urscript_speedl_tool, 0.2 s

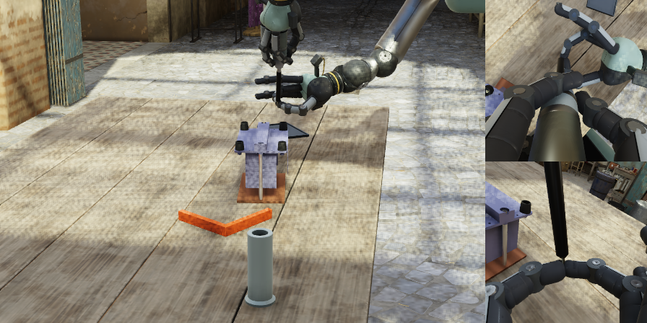R 80 425 1872, -87 22 -44, -49 -36 79, 0, tips 0 -9 129, 23 78 145, 0 4 131, -23 78 145. L 88 298 1816, 3 91 41, 86 -24 46, 24, tips 0 15 144, 23 6 143, 0 -26 148, -23 6 143. Camera 568, 0 29 96, 100 1 0

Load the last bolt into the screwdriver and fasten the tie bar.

speedl(in_tool([0.001, -0.003, 0.002, 0.03, 0.01, 0.00]), a=5) # right
rq_move(255) # right
set_thumb([0.000, 0.000, 0.000]) # right
set_index([0.000, 0.000, 0.000]) # right
set_middle([0.000, 0.000, 0.000]) # right
set_ring([0.000, 0.000, 0.000]) # right
speedl(in_tool([0.000, 0.000, 0.000, 0.00, 0.00, 0.00]), a=5) # left
rq_move(237) # left
set_thumb([0.000, 0.000, 0.000]) # left
set_index([0.000, 0.000, 0.000]) # left
set_middle([0.000, 0.000, 0.000]) # left
set_ring([0.000, 0.000, 0.000]) # left
